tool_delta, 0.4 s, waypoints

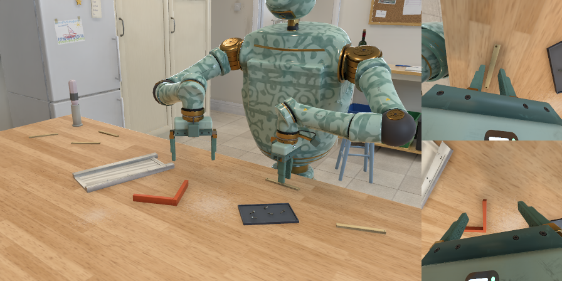R -50 425 1052, 0 100 0, 100 0 7, 110. L 236 495 1055, 1 100 0, -62 0 -79, 30. Base. Camera 1286, 0 33 94, 100 -1 0

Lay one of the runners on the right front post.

R500500500 L519499514500500500496 B500500500
